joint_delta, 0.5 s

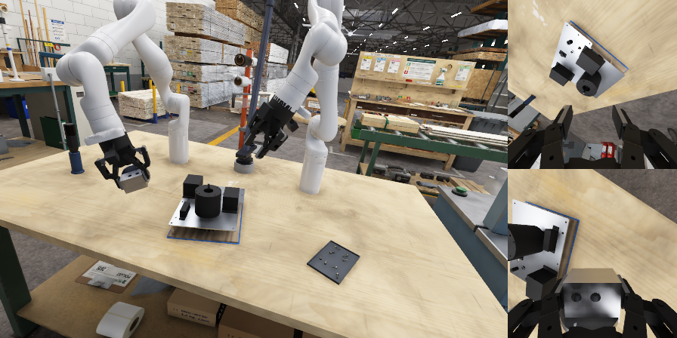R joints 6 41 -2 81 -19 64 36, 559 -171 147, -12 30 -95, 54 -78 -32, 63. L joints 50 13 54 109 -42 65 -121, 440 159 282, 10 -45 -89, 62 73 -29, 59. Camera 1110 328 501, -89 -22 -39, -28 95 10

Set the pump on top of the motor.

R432443401582446425703490 L489541485503316516416500
